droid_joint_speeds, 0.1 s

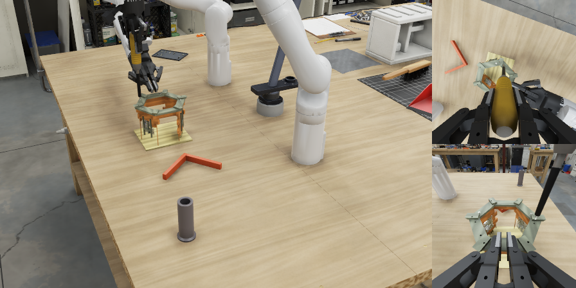R joints -45 72 -69 119 -8 20 101, 428 -73 155, -2 91 -42, 100 3 0, 8. L joints 39 33 2 56 -2 90 -54, 492 -6 332, 0 -1 -100, 29 -96 1, 30. Camera 864 1395 827, -36 -78 -51, -91 42 0

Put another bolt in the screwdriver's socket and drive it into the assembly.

[0.00, 0.00, 0.00, 0.00, 0.00, 0.00, 0.00, 0.89, 0.00, 0.00, 0.00, 0.00, 0.00, 0.00, 0.00, 1.00]
